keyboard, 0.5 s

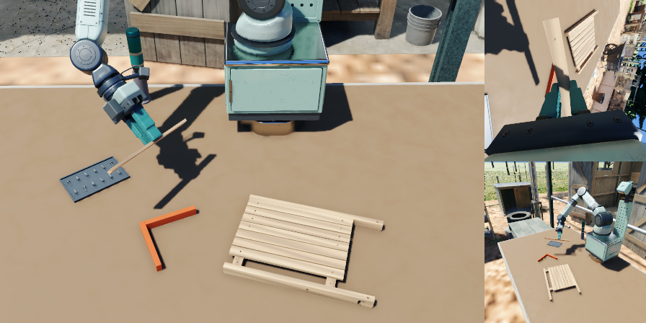R -209 753 915, 61 63 -49, 56 -77 -29, 20. Camera 915, 0 67 74, 100 0 0

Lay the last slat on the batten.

> d68 f21 s70 i5 q27 j12 x10
